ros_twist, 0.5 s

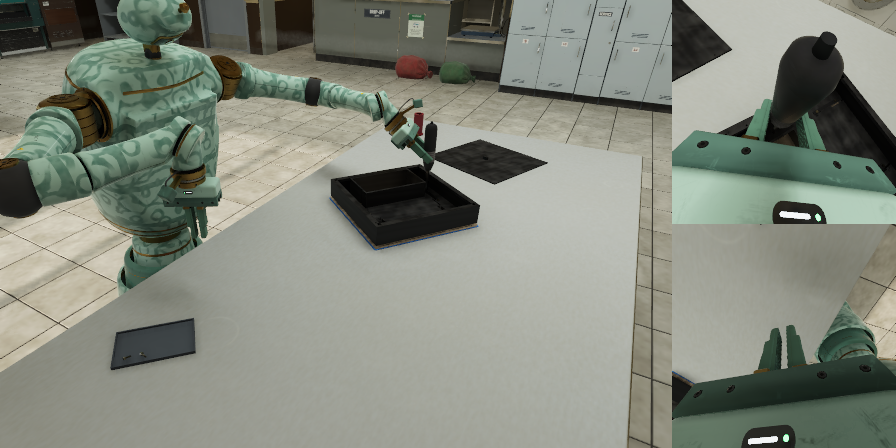R 399 -199 888, 0 1 -100, -87 -50 -1, 9. L 687 451 895, 75 16 -65, 20 -98 0, 35. Base. Camera 1088 -805 1407, -43 75 -50, 87 50 0

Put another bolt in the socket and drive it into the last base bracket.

right_twist: {linear: {x: 0.000, y: 0.000, z: 0.000}, angular: {x: 0.00, y: 0.00, z: 0.00}}
right_gripper: {position: 0.010}
left_twist: {linear: {x: 0.000, y: 0.000, z: -0.005}, angular: {x: 0.00, y: 0.00, z: 0.00}}
left_gripper: {position: 0.026}
cmd_vel: {linear: {x: 0.000, y: 0.000}, angular: {z: 0.000}}
